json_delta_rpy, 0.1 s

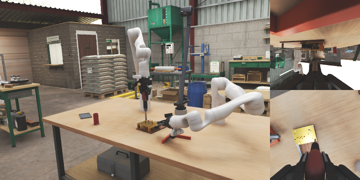R 387 -75 978, 2 1 -100, -34 -94 -1, 35. L 482 111 846, -33 -90 -29, 94 -34 0, 0. Camera 1568 829 1297, -75 -63 -18, -64 77 -5

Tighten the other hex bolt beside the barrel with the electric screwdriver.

{"right": {"position": {"x": 0.0, "y": -0.2, "z": -1.1}, "grip": 0.30}}
